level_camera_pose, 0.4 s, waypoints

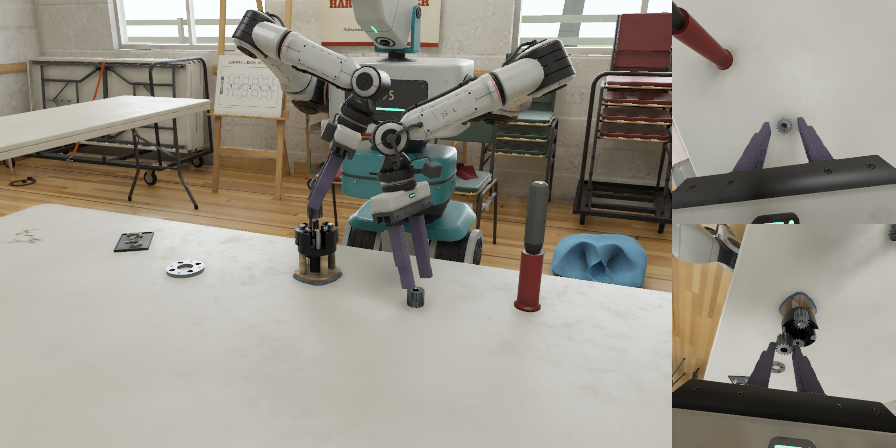R -47 358 1186, -44 90 -1, 1 0 -100, 31. L 143 458 1017, 20 97 -17, -63 -1 -78, 50. Base. Camera 515, 0 33 94, 100 1 0
R488590546456590499501500400031 L536614504520597483437499422050 B500500500

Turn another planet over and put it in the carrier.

R488591546456590499501500400000
